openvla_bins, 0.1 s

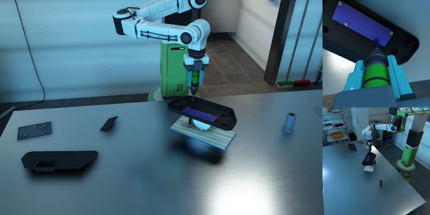R 141 -105 1232, 0 84 55, -99 7 -11, 35. Base. Camera 844, 0 -84 -55

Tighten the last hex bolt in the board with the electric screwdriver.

128 129 128 128 128 128 1 128 128 128
